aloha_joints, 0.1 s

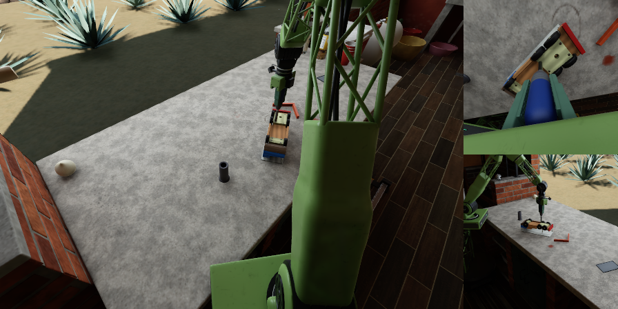R joints 11 32 107 -2 43 -46, 782 -141 199, -4 -2 -100, 61 -79 -1, 32. Torso joints 580. Base. Head -8 48. Camera 18 184 740, 66 -9 -74, -14 -99 0
[0.185, 0.564, 1.866, -0.042, 0.744, -0.808, 0.31, 0.580, 0.000, 0.000, 0.000, -0.138, 0.838]

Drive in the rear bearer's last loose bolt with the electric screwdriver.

[0.185, 0.566, 1.871, -0.042, 0.732, -0.807, 0.00, 0.580, 0.000, 0.000, 0.000, -0.136, 0.838]
